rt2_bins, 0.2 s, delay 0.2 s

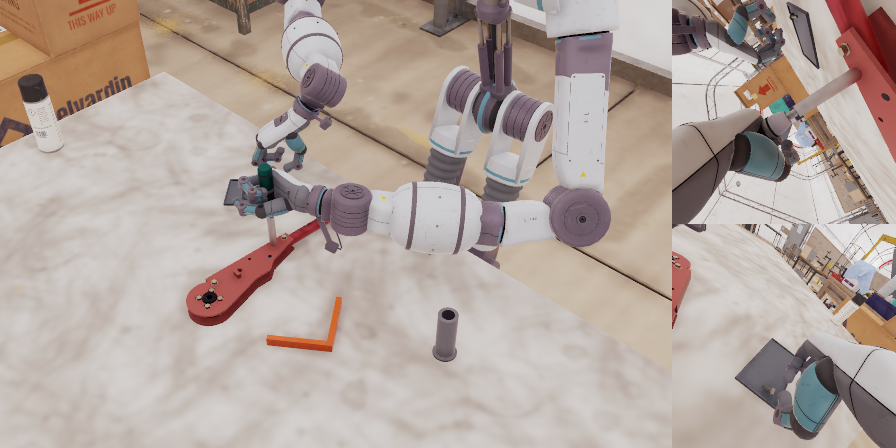R 378 -288 803, 0 0 -100, 75 -67 0, 5, tips 24 40 133, 26 76 135, 8 54 93. L 631 -144 948, 88 -48 3, 48 88 -6, 0, tips 47 -77 128, 30 -52 80, 8 -50 80. Base. Camera 1337 900 1970, -52 -54 -66, -70 71 -3

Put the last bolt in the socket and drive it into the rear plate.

0 128 128 128 128 128 128 245 128 128 128 128 128 128 128 128 128 128 128 127 128 127 128 255 128 128 128 128 128 128 128 128 128 128 128 128
